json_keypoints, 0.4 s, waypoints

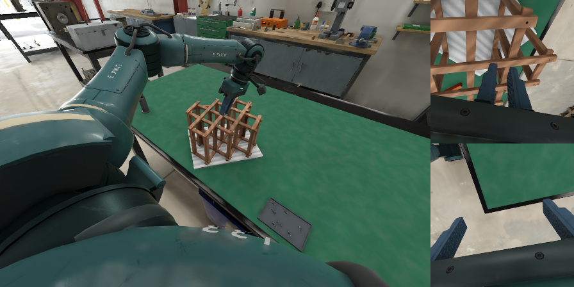R 398 -290 270, 0 0 -100, 100 0 0, 110. L 500 362 218, -25 23 -94, -97 -5 24, 16. Base. Head 41 45. Camera 91 53 554, 54 46 -71, 65 -76 0
{"right": {"points": [397.7, -289.7, 390.3, 332.6, -290.0, 270.4, 462.4, -289.8, 270.2]}, "left": {"points": [529.6, 334.8, 331.4, 482.3, 361.5, 222.8, 517.2, 363.1, 214.0]}, "base": [0.0, 0.0, 0.000], "head": [0.713, 0.784]}

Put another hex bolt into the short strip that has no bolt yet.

{"right": {"points": [398.1, -289.3, 390.2, 332.8, -289.8, 270.4, 462.6, -290.0, 270.1]}, "left": {"points": [508.9, 215.2, 329.8, 449.5, 208.4, 224.2, 482.5, 200.2, 212.3]}, "base": [0.1, -0.1, 0.000], "head": [0.711, 0.784]}
